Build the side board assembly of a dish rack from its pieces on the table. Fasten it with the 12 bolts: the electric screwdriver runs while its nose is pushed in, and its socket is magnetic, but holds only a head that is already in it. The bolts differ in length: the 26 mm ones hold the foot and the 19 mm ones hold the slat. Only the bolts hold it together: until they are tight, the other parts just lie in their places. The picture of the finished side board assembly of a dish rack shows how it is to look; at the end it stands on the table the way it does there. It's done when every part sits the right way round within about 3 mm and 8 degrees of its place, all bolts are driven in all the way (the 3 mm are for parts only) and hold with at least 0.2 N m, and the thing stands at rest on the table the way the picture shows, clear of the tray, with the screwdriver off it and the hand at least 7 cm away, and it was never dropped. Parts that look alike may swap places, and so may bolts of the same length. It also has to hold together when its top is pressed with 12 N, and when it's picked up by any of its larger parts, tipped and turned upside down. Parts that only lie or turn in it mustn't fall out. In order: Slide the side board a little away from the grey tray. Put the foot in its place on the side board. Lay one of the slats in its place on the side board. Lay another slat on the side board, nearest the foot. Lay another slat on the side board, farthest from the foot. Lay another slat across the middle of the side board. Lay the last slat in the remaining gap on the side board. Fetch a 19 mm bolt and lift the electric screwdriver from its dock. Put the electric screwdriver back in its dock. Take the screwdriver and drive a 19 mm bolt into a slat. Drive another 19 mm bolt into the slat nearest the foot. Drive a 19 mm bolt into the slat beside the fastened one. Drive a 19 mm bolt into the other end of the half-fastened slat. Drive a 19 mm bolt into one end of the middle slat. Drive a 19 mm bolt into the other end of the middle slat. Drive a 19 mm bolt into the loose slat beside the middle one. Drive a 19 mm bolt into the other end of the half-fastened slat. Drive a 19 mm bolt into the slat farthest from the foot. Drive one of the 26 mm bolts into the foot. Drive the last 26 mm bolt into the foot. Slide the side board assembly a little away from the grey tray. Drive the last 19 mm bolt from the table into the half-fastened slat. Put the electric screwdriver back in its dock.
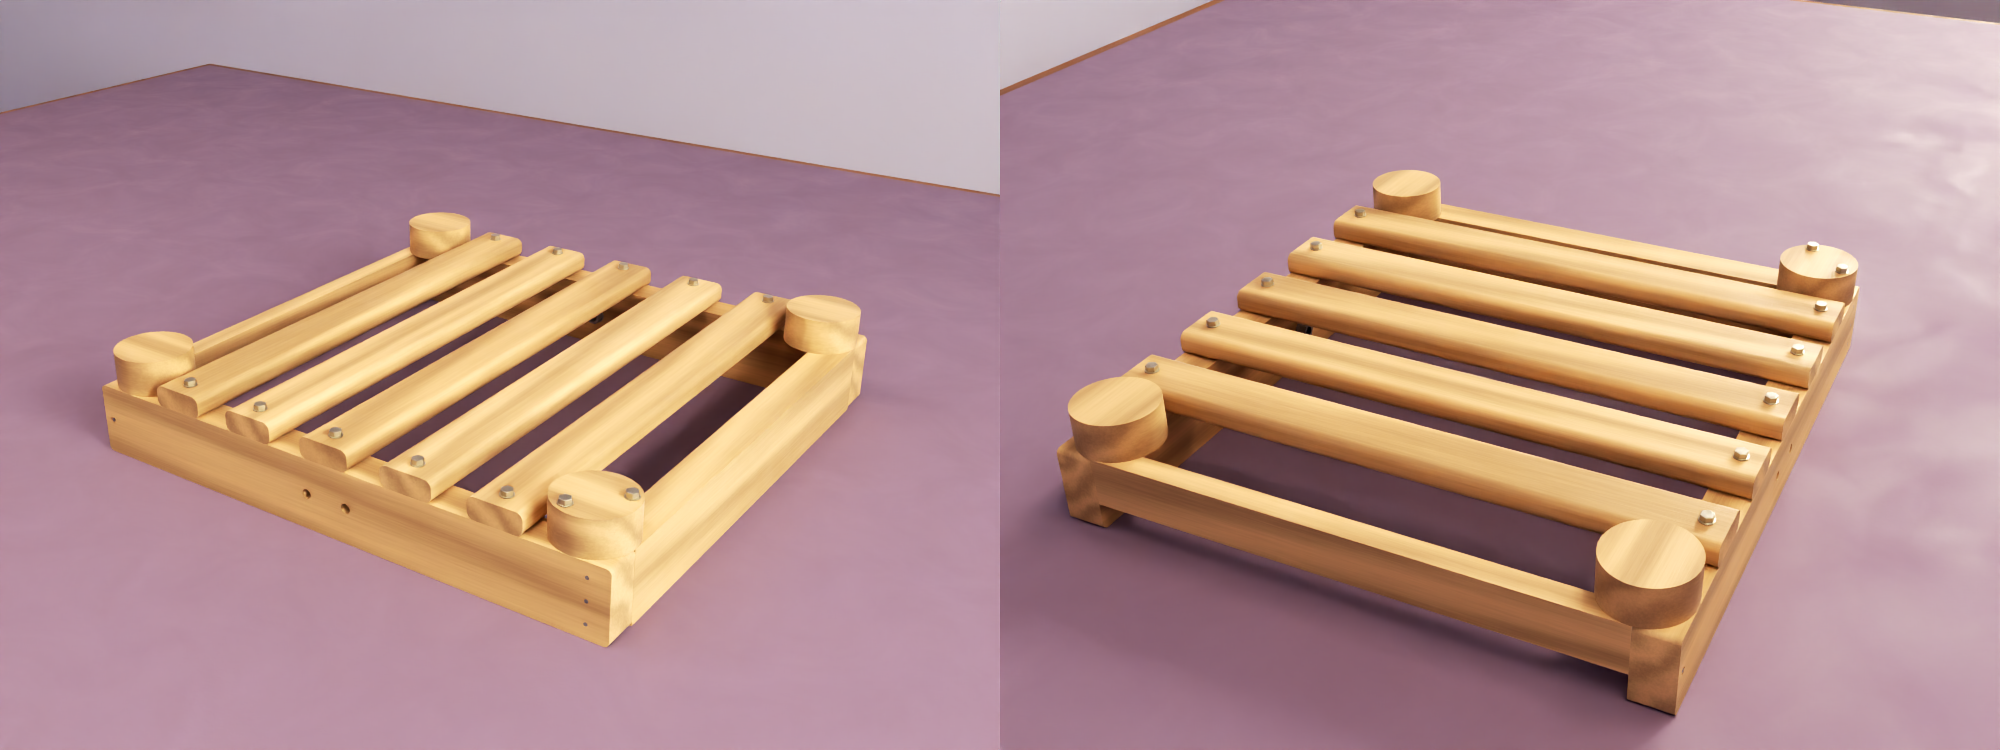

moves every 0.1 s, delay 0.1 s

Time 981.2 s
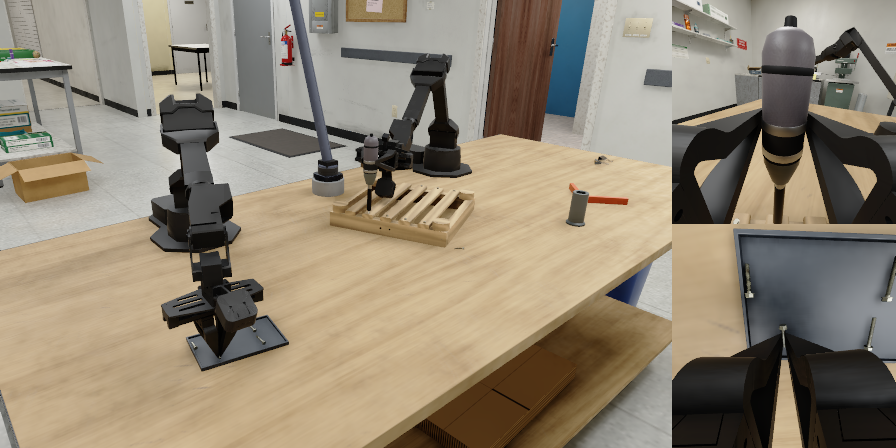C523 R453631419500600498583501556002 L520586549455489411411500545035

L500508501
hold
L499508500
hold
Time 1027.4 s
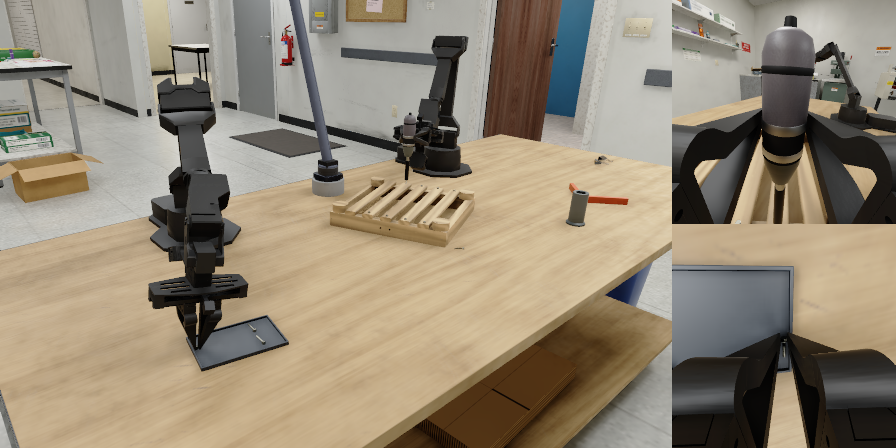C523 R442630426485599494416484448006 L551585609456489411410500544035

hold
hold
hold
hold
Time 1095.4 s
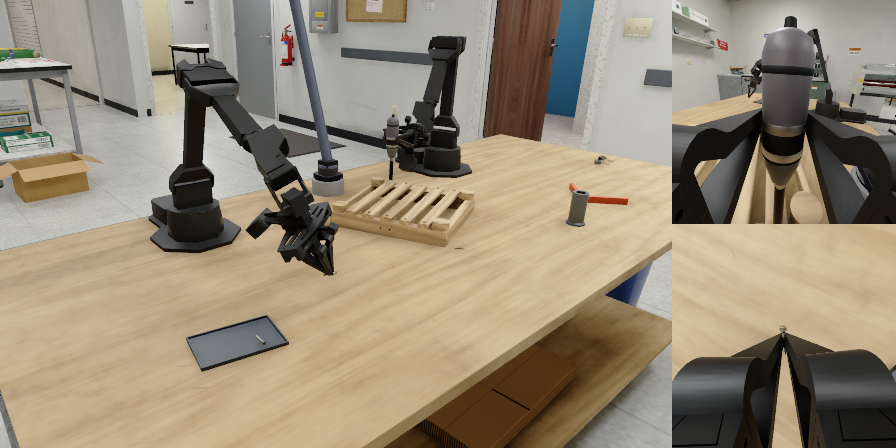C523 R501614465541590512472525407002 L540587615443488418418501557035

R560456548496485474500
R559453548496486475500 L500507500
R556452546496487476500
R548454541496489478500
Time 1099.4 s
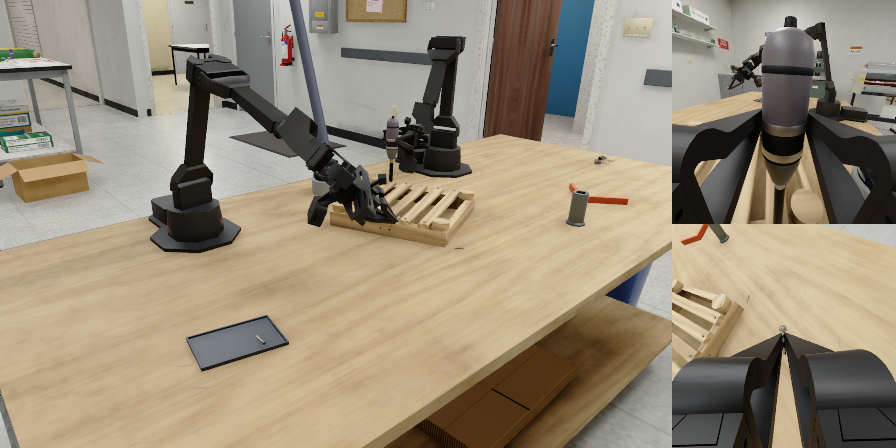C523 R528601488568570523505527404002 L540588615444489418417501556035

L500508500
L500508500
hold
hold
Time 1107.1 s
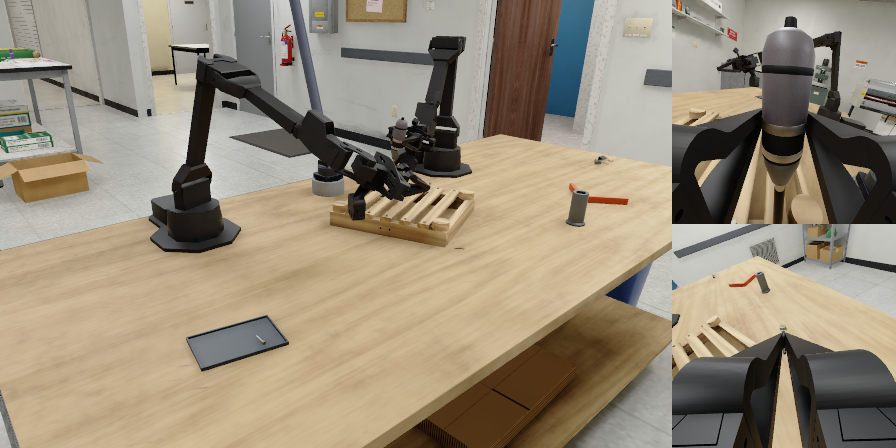C523 R552588511589536529526515404002 L545588611448489415418479553035

R551468551498505475500 L517492483510499518500
R551471548498508478500 L514481487505500515500
R551475544498511481500 L511472488501499511500
R549483541498513485500 L509465487497497506500
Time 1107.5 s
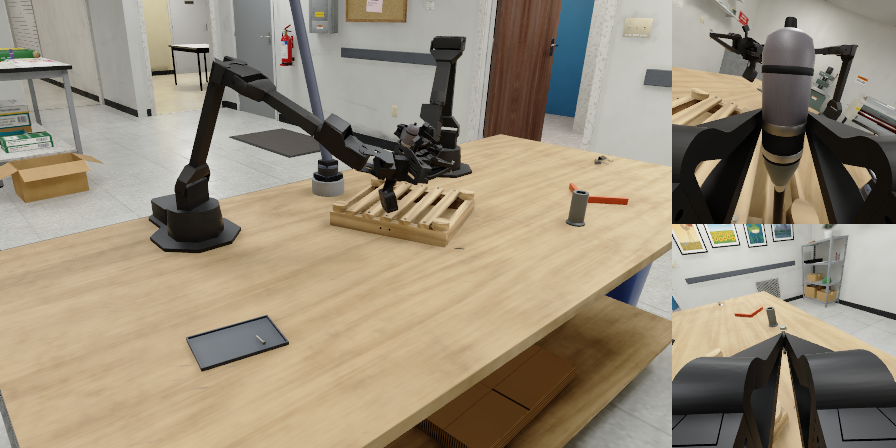C523 R567582526596515522522505403002 L550589607450492414422460549035

R545492538498513490500 L513460480494494501500
R540500536499513495500 L519457470492490498500
R532503531500511498500 L527456457491486495500
R524504525500508500500 L533457445491482492500
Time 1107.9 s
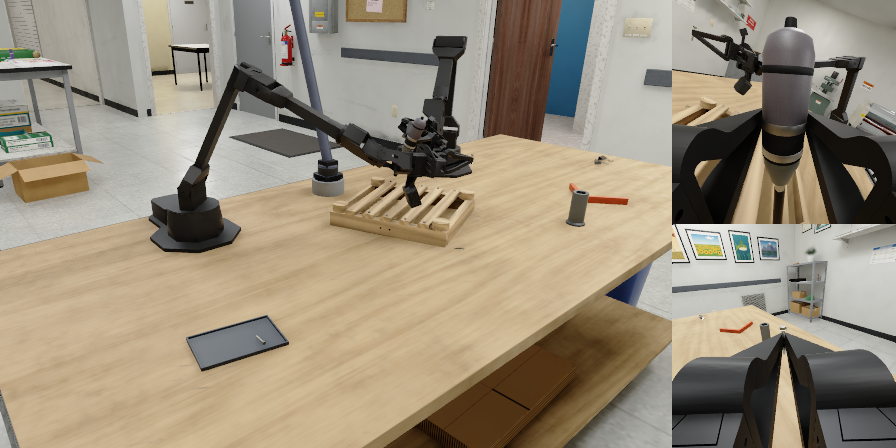C523 R580583537599510509509499400002 L555583599457492410418463543035

R515500517501505500500 L536455439491481491500
R509495509 L537452438492481491500
L536451439493483491500
L534448441494484491500
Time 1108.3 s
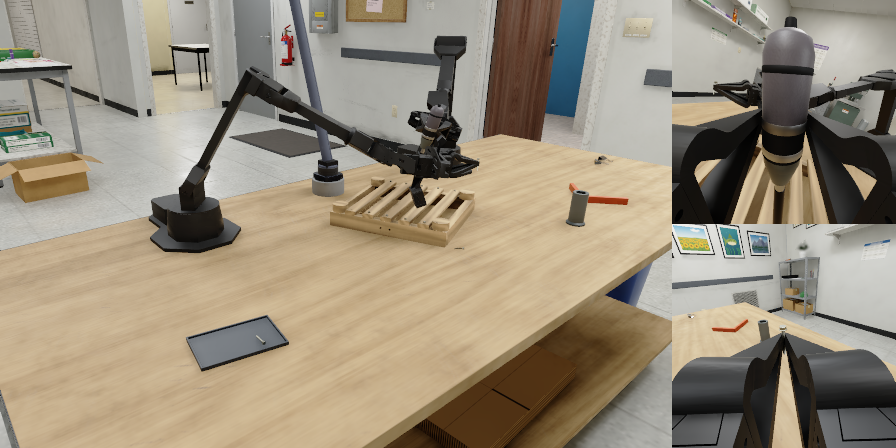C523 R583586541599512505505500400002 L565571582474490404407475528035

L532444443494485491500
L529442445494487492500
L527443444494488492500
L526444443495489492500
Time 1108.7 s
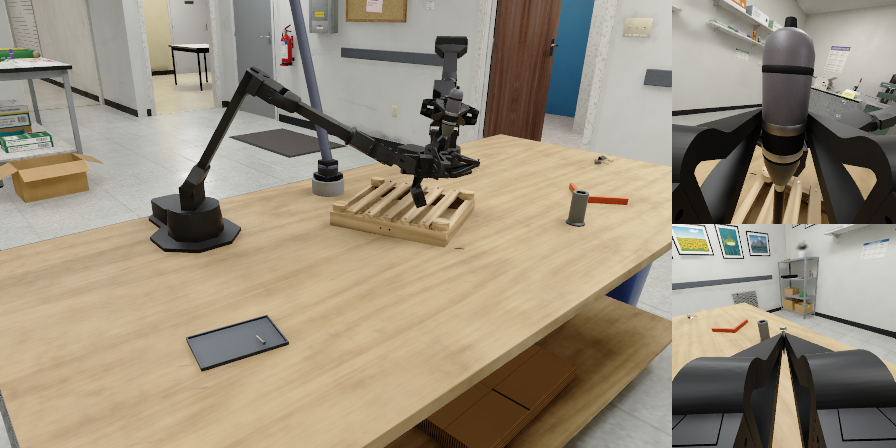C523 R583586541599512504504500400002 L574558565487490401402486515035

L526448441495490492500
L525452440495491492500
L522460445495492492500
L517468454496493493500
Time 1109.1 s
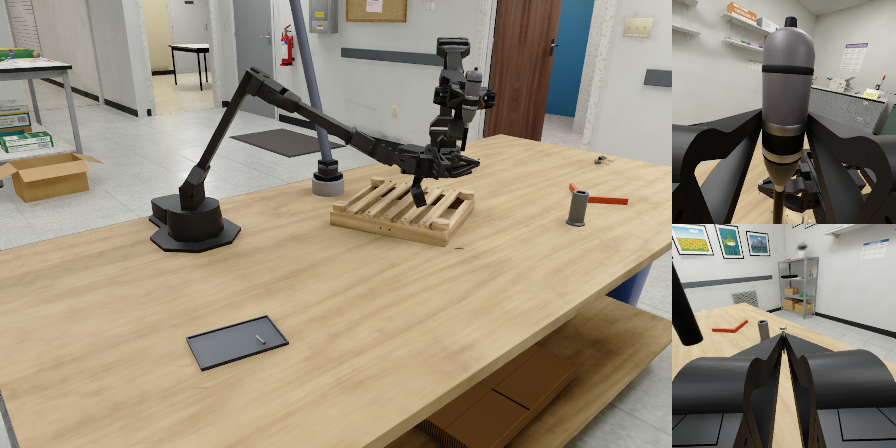C523 R583586541599512504504500400002 L581547546495489401400496505035

L512479467
L507490480497497498500
L504495490
L502495497
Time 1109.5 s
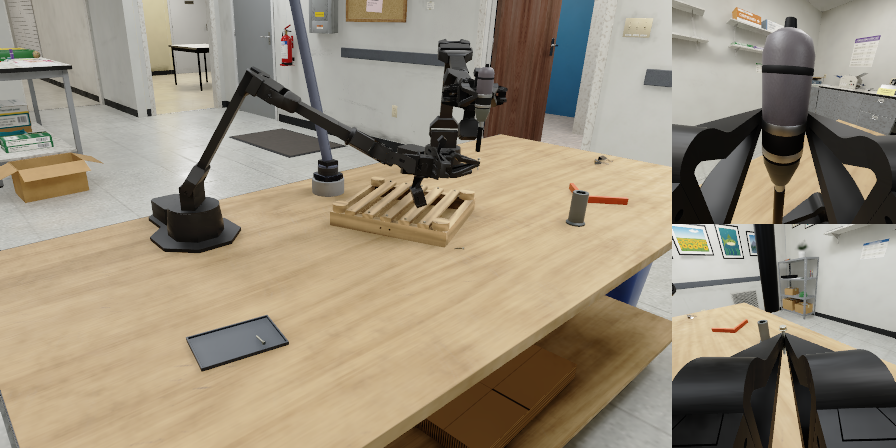C523 R583586541599512504504500400002 L583548538498490400400501501035

L502490500
L502486501495499500500
L501487502
hold
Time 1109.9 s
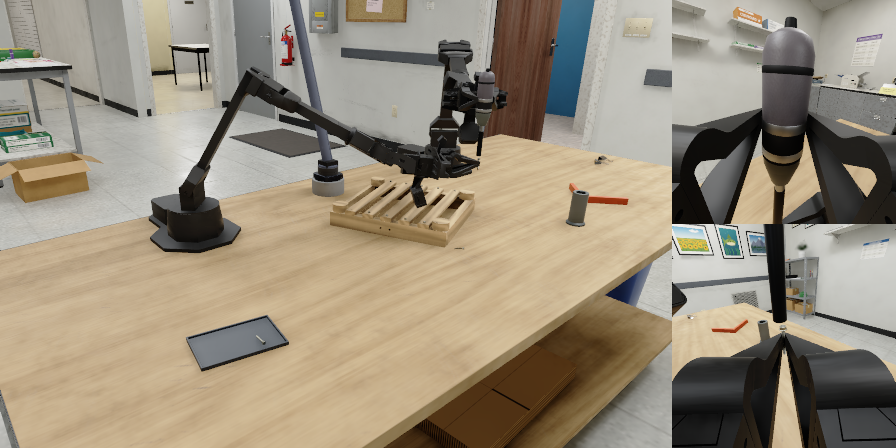C523 R583586541599512504504500400002 L584548537499489401400501501035

hold
hold
hold
hold
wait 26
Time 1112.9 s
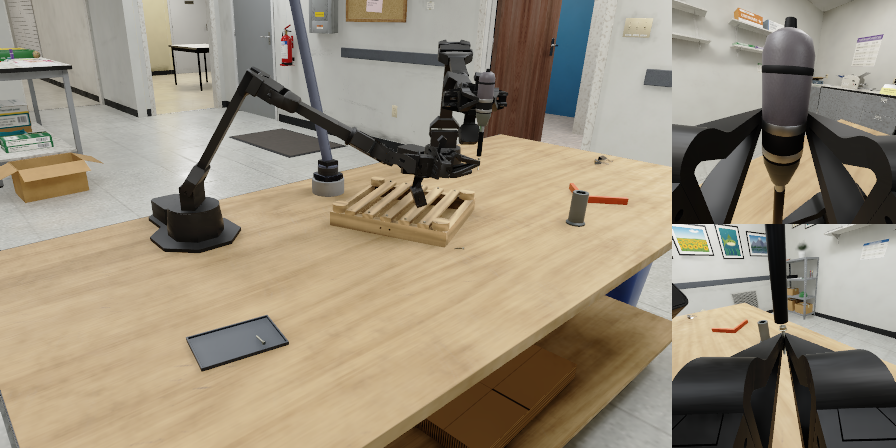C523 R583586541599511504504500400002 L584548537499489401400501501035

hold
hold
hold
hold
hold
hold
hold
hold
hold
hold
hold
hold
hold
hold
hold
hold
hold
hold
hold
hold
hold
hold
hold
hold
hold
hold
R501490501
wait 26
R501488501 L500486502
R501485501500500497500 L500490501498500499500
R500482501 L499494500499500498500
R500481501 L499496499
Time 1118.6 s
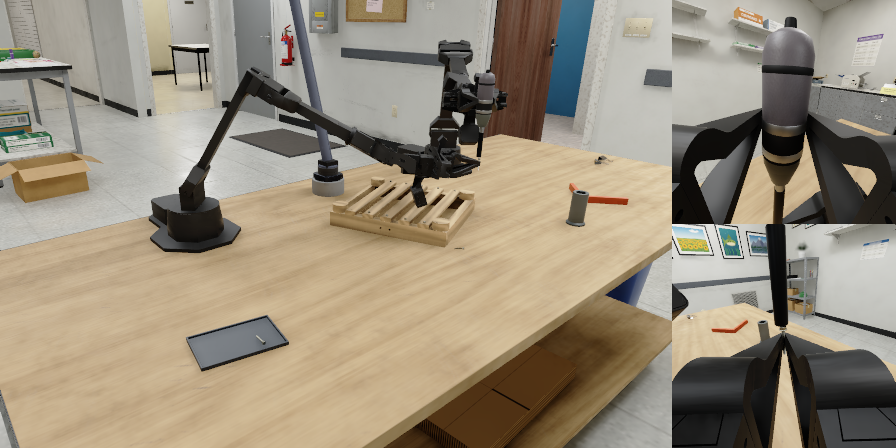C523 R583586541599511504504500400002 L584549537499489401400501501035

L499495499499500498500
L499492500498500498500
L500490500497499498500
L500490500497500501500
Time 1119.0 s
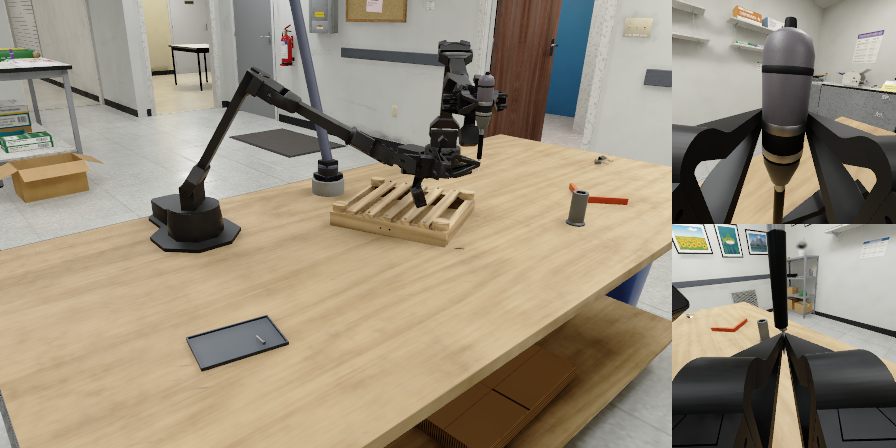C523 R583587541599512504504500400002 L583550537499490400400503501035

L500490500497500503500
L500490500497500501500
L500490500497499498500
L500489500497500500500
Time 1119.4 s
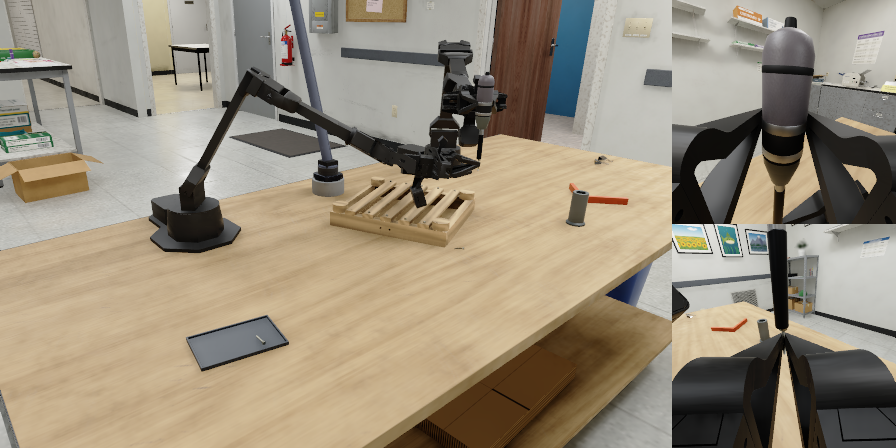C523 R583587541599512504504500400002 L583550537499490401400502500035

R500476501500500495500 L500490500497500502500
R498466501500500493500 L501488501497500502500
R497458501500500491500 L501489501497500501500
R497456502 L500489501497500500500
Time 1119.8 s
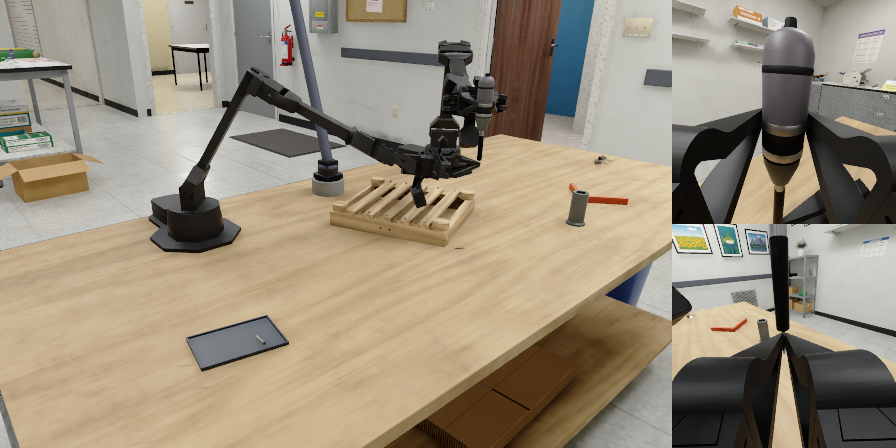C523 R583587541599512504504501400002 L584550537500490400400502500035

hold
R497457502
hold
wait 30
R497457502499499491514
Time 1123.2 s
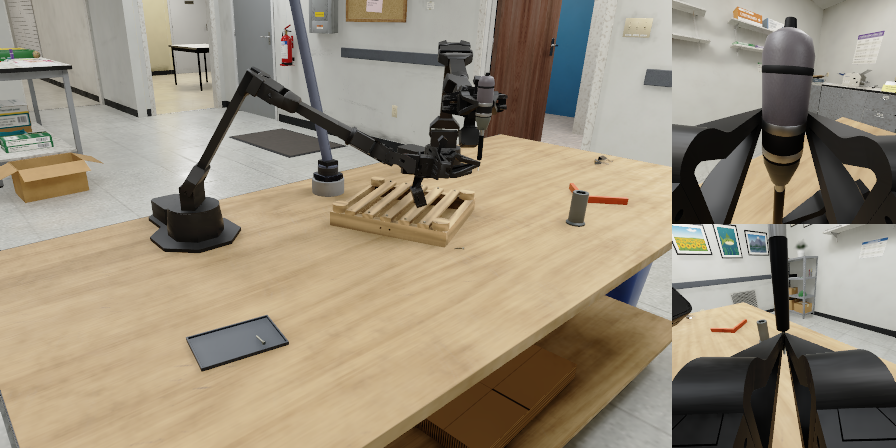C523 R583586541599512504504501400002 L583550537499490401400502500035

R497457502499499491510
R497458502
hold
R497462501500500493496
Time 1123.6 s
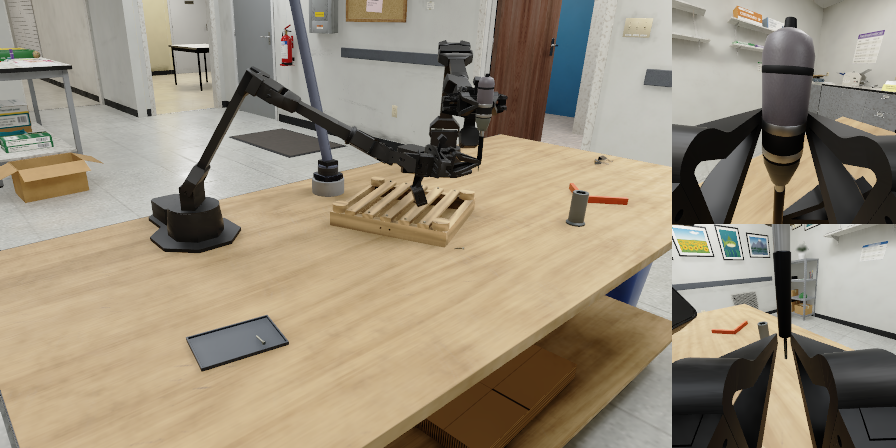C523 R583585541599511504504500400008 L583551536499490401400502500035

R494460500 L500486502
R490458501500500493504 L500484503496500500500
R481456499 L500484502
R471454497500500492500 L499486502
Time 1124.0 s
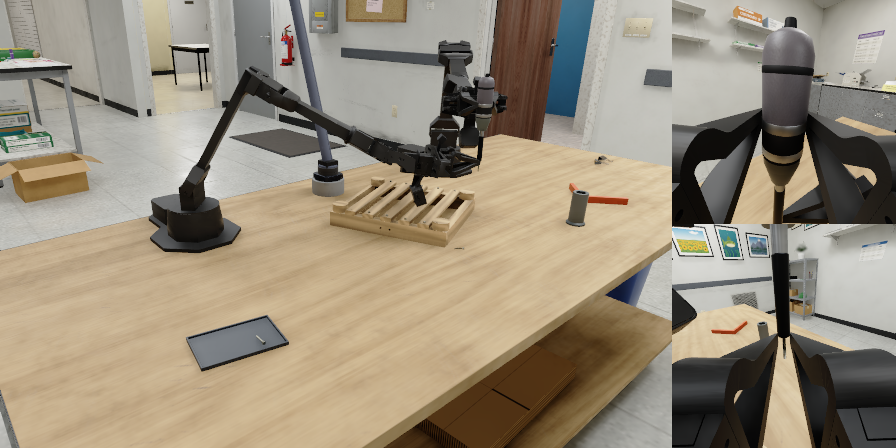C523 R582584541599511504504500400011 L583551536499490401400502500035

R462454490501498491500 L495492500496501500500
R457456482502496491500 L489501497495502500500
R456458471503493492500 L478512493494505500500
R457459464504491493505 L468521491494508501500
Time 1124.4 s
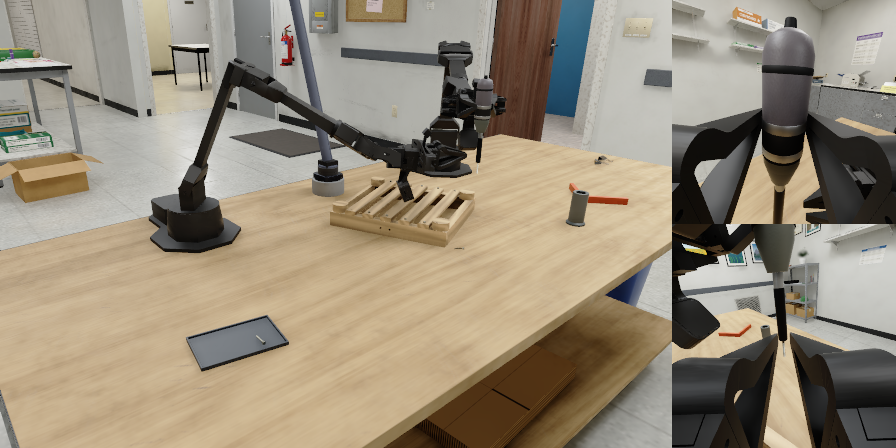C523 R571579536599507508507504400011 L581553535498488401400502502035

R457464460504488496500 L462527490494510501500
R457471459504487500500 L460529490494511502500
R457480457504487505497 L465528492494510502500
R457488455504488510500 L473525495495508501500
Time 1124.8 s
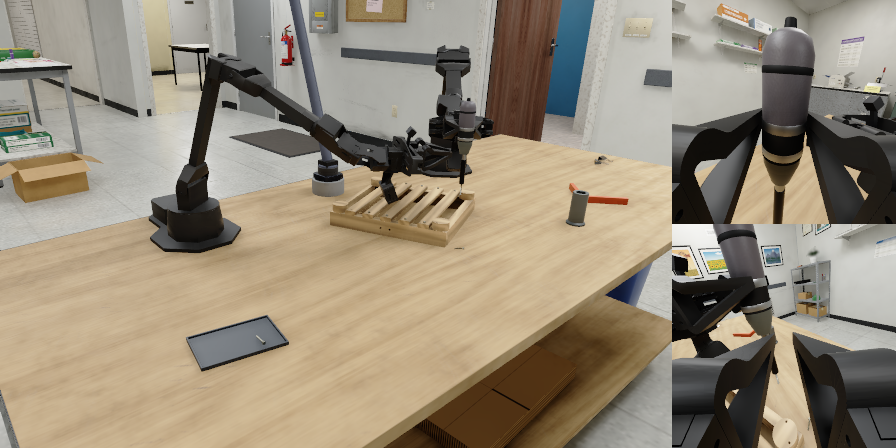C523 R559576523598509520519513403014 L571567532488486402401500512035

R456495452504490514500 L483516498
R455502450503493518500 L491509499
R457510449503496520500 L496502500496501501500
R460516448502498522500 L498498501
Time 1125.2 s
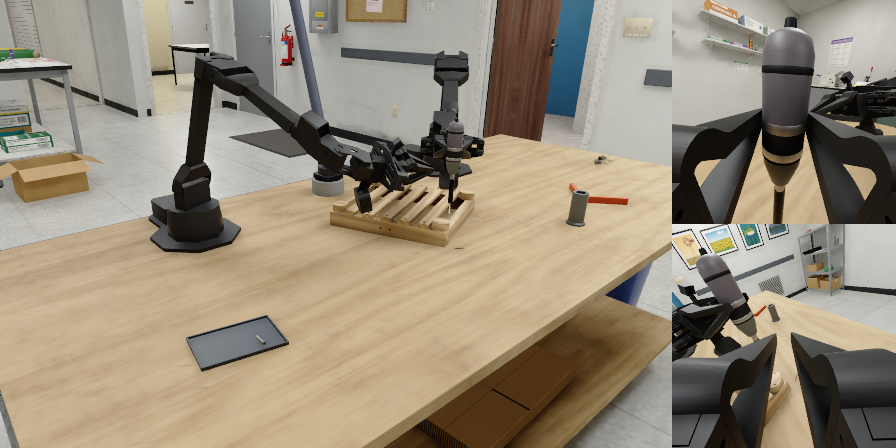C523 R546584508591528530523526406013 L567575531485484402401501515035

R460518446502501523500
R458521443502503525500
R457524441502506527500 L498489502
R455525441502508527500
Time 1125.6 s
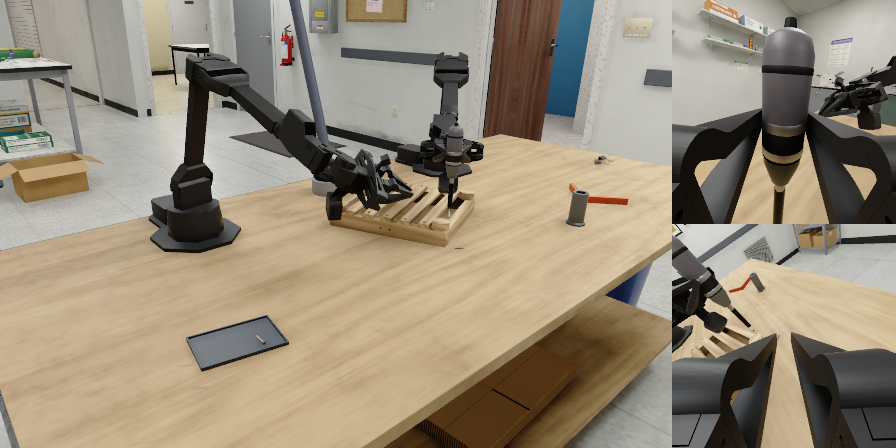C523 R533592492581550530512536408013 L567576531485484402401501515035

R454525442502510527500
R454527443502511527500
R453528445502513526500
R452528447502514526500
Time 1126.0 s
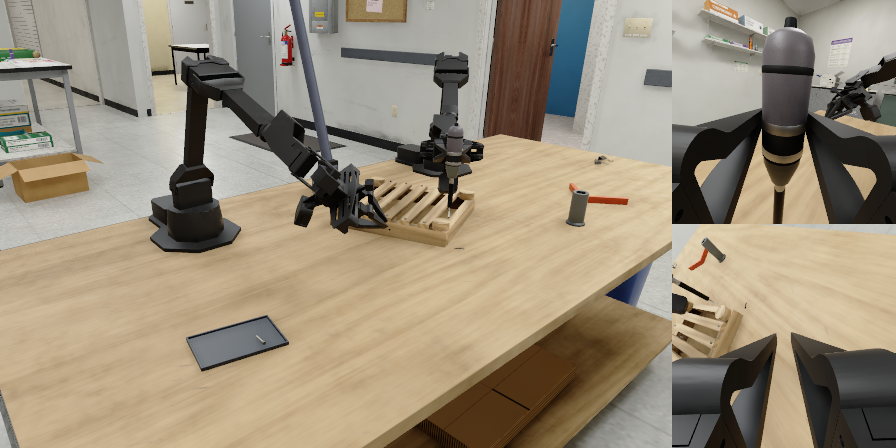C523 R519601475566572524489541409013 L567576531485484402401501515035

R450527447501515525500
R449525448501516525500
R448524447500517525500
R447522447499518525500
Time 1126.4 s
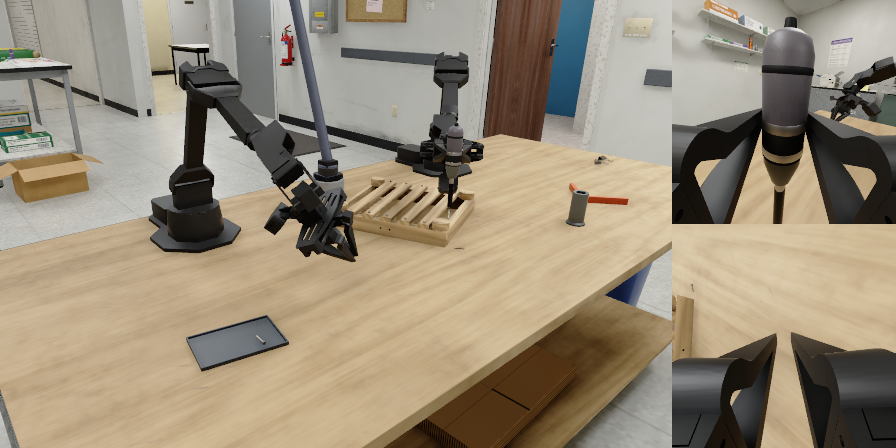C523 R503611460546587517462537415013 L567577531485484402401501516035

R445520448498519525500
R444517449497520524500
R442514450497521524500
R441511450496522524500
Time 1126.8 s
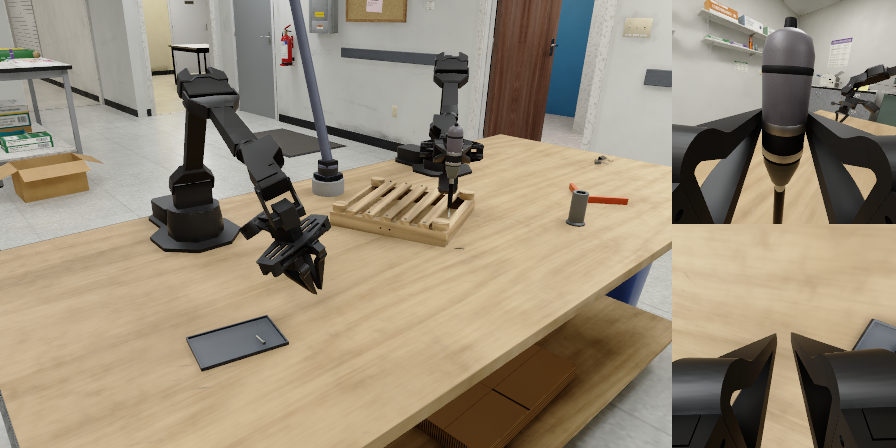C523 R486619446524597509436522426013 L567577531485484402401501516035

R446509454495520522500
R453507460494518519500
R467509471495513513500
R479512481496508508500
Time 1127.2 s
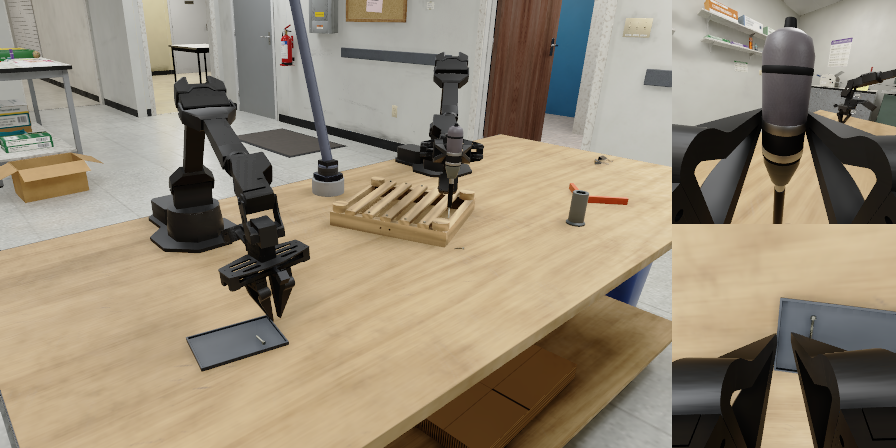C523 R469624434502600503419503442013 L567577531485484402401501516035

R489511488
R495507491
R498502494498501500500
hold
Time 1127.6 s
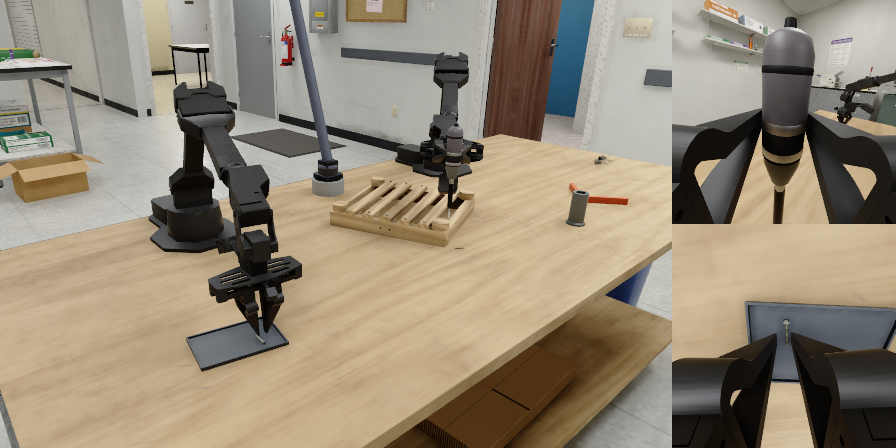C523 R467628432499600502418500443013 L567577531485484402401501516035

hold
hold
hold
hold
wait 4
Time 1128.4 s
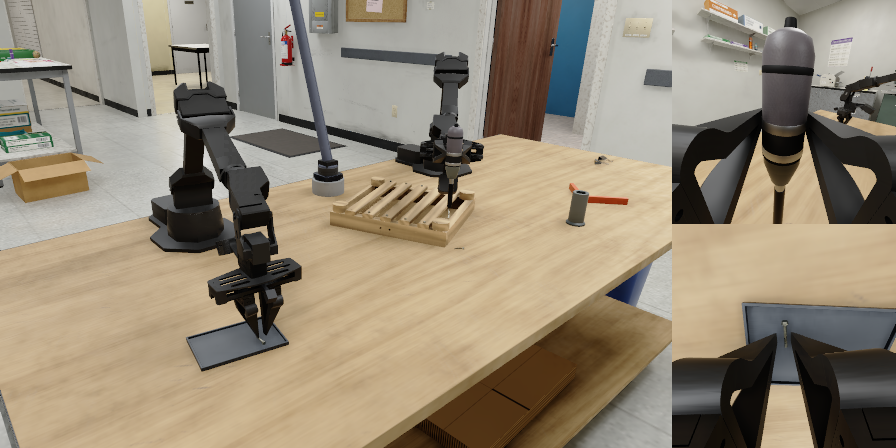C523 R467628432499600502418500443013 L567577531485484402401501516035

hold
hold
hold
hold
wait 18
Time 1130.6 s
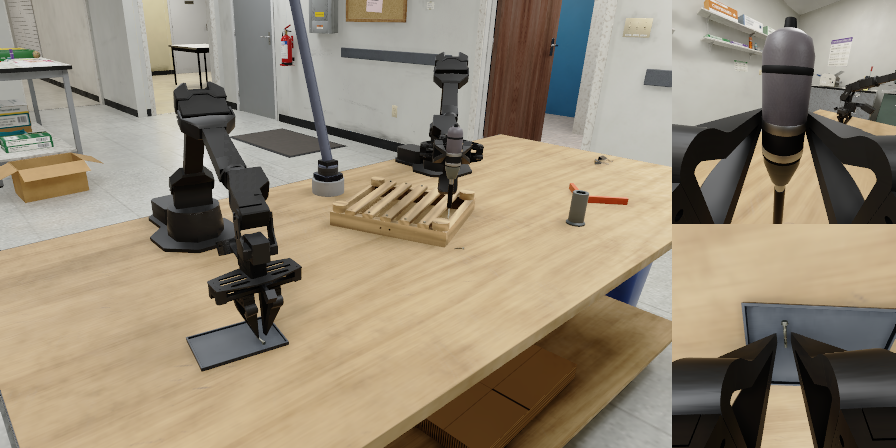C523 R467628432499600502418500443013 L567577531485485402401501516035

hold
hold
hold
hold
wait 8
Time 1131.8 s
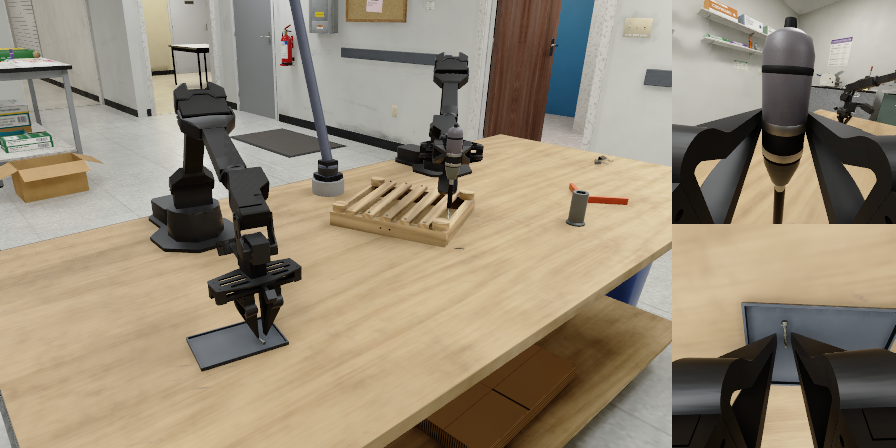C523 R467628432499600502418500443013 L567577531484485402401501516035

hold
hold
hold
hold
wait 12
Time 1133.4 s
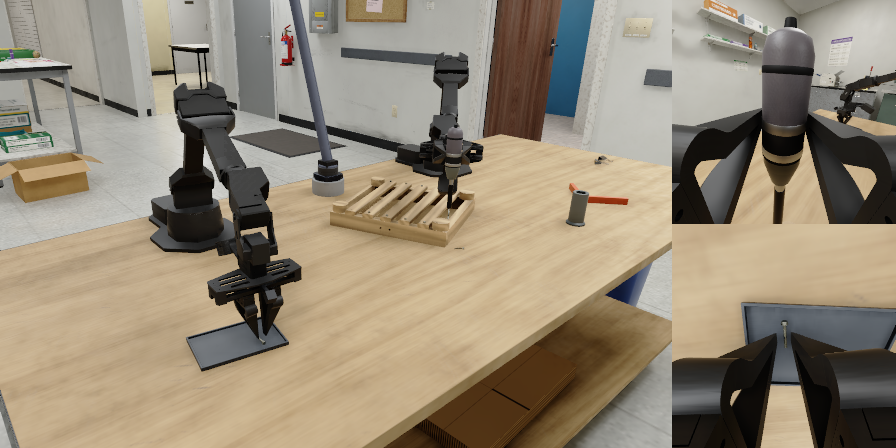C523 R467628432499600502418500443013 L567577531484485402401501516035

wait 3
R500498496 L499487501497501501500
R500502495 L499491500499501501500
R500504495499501500500 L499495499
R500504496 L500499499500500500500
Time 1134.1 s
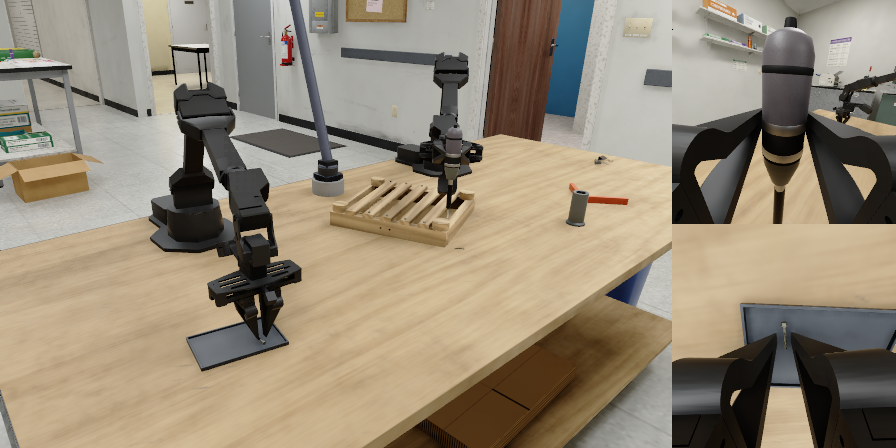C523 R467630432499600502418500443013 L566578531484485402401500516035

R500502496 L501498499
R500500495 L501494499
R501499495498500500487
hold
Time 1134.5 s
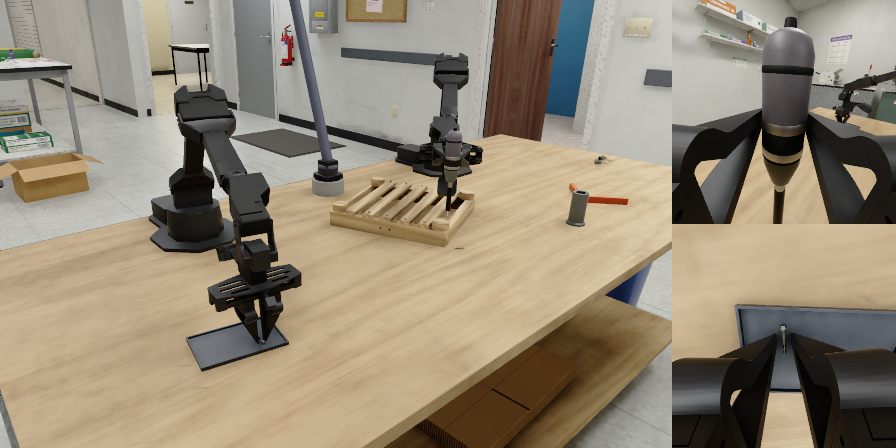C523 R467631432499600502418500443009 L566579531484486402401500516035

hold
hold
hold
hold
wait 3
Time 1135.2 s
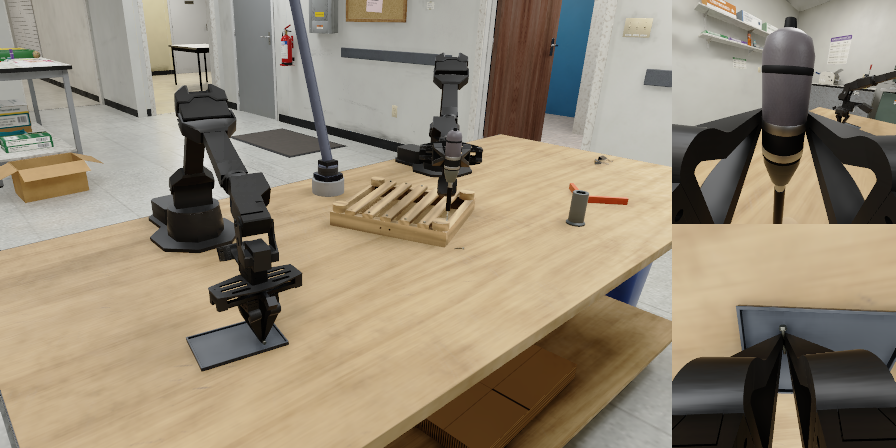C523 R467631432498600502418500443002 L566579530484486402401500516035

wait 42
L501490500
L502474502495499501500
L503457504492499501500
L503453505
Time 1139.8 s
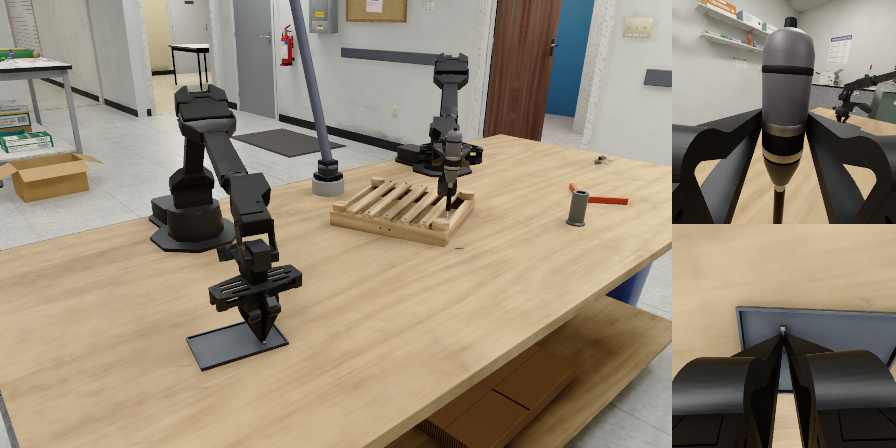C523 R467631431498600502418500443002 L567579530484486402401500516035

L502456504
L502472502495500500500
L502489499498500500500
L502493499
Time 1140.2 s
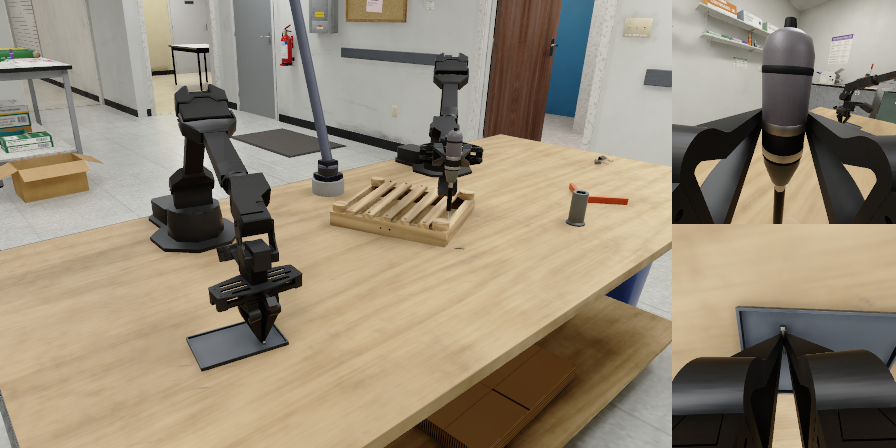C523 R467631431498600502418500443002 L567579530484487402401501516035

hold
L502492499
hold
hold
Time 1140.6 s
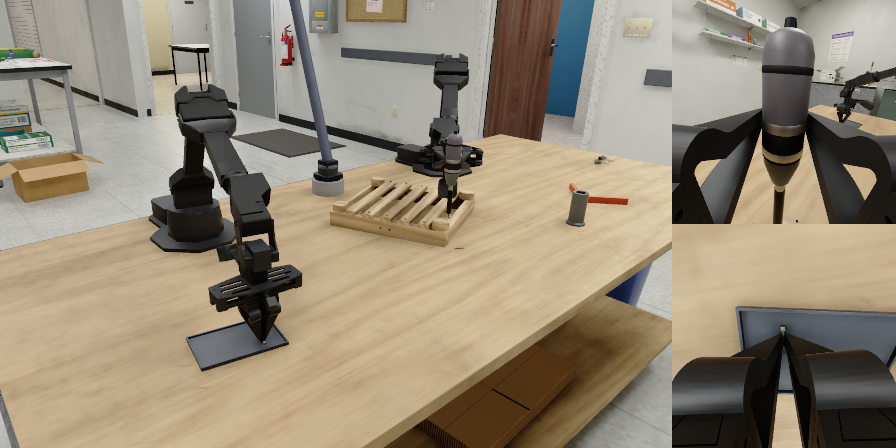C523 R467631431498600502418500443002 L567581530484488402401501516035

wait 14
R499499497
hold
hold
hold
hold
hold
hold
hold
hold
hold
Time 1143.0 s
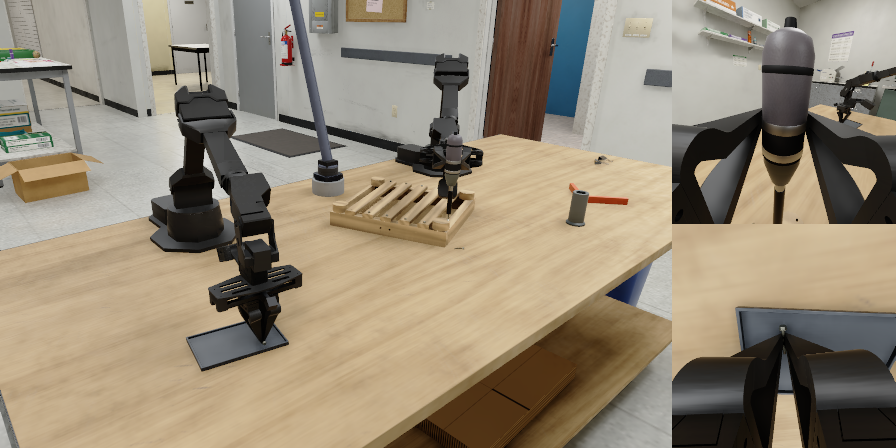C523 R467631431498600502418500443002 L567581530484488402401501516035

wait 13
L502487500
L501489499
L501492499
L500493499
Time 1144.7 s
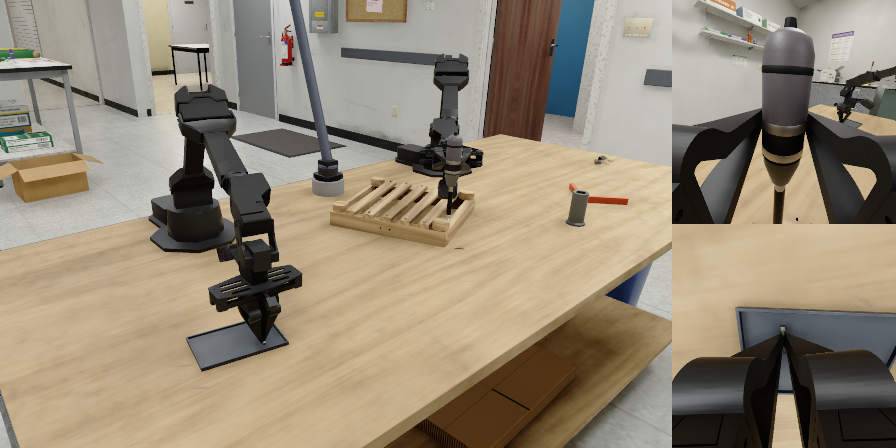C523 R467631431498600502418500443002 L567582530484488402401501516035

L500493499
L500492499
L499490499
L499489499497500500500
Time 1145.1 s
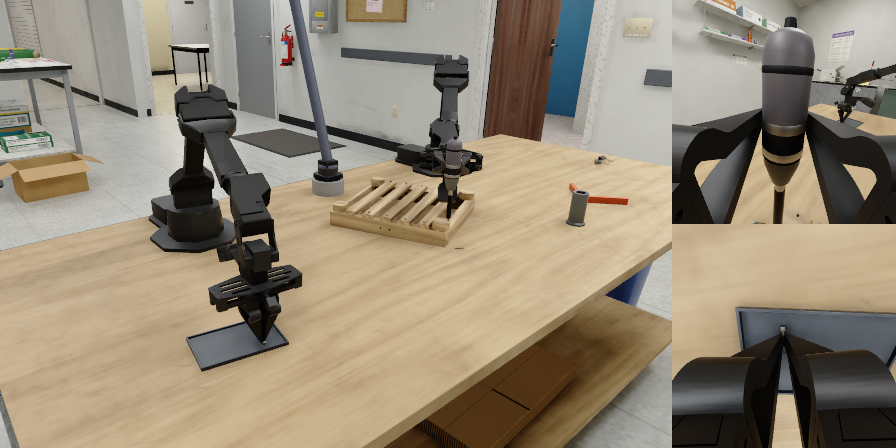C523 R467631431498600502418500443002 L567584530484487402401501516035

hold
L499489499497501501500
L499490499
L500492499498500500500
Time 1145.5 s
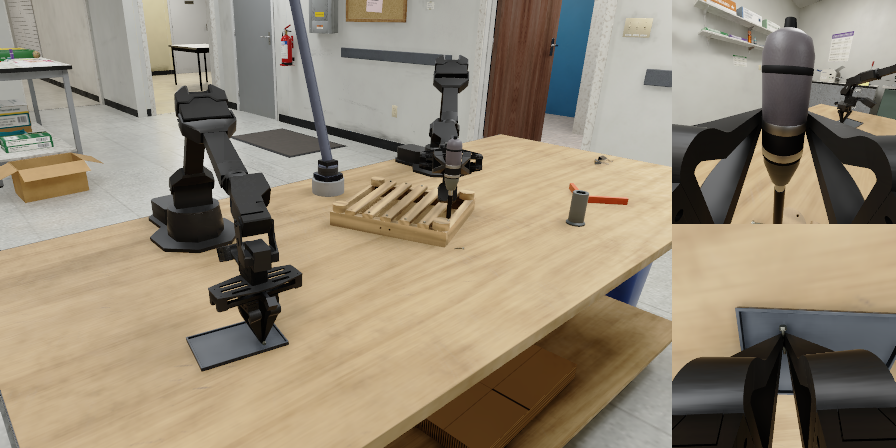C523 R467631431498600502418500443002 L567584530484487402401501516035

hold
hold
L500492499
hold
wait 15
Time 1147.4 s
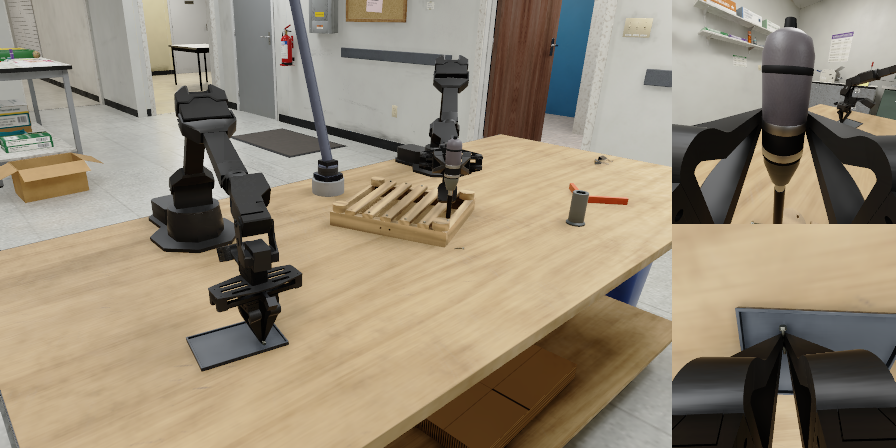C523 R467631431498600502418500443002 L567584530484487402401500516035

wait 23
L500485500497500500500
L501466502494500500500
L501454503492500501500
L500452503
L500459503493500500500
L500477500496500500500
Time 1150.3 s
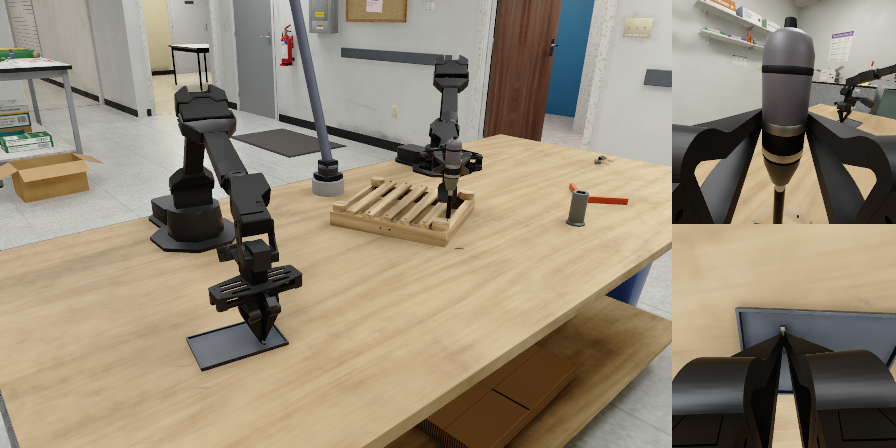C523 R467631431498600502418500443002 L567584530484488402401501516035

L501489499498500499500
L501491498
L501492498
L501492499498500500500
L501493499499500501500
L500494499499500500500
L500495499
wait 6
